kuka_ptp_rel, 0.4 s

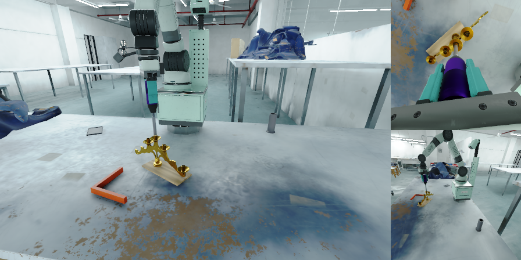R joints 7 24 11 113 -6 44 -114, 429 -12 270, 0 1 -100, -85 -52 0, 36. Camera 1032 231 401, -92 -14 -36, -15 99 0

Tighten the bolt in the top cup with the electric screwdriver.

PTP_REL {A1 -0.04, A2 0.42, A3 -0.04, A4 0.23, A5 -0.15, A6 -0.64, A7 0.11}
GRIP(25.8)
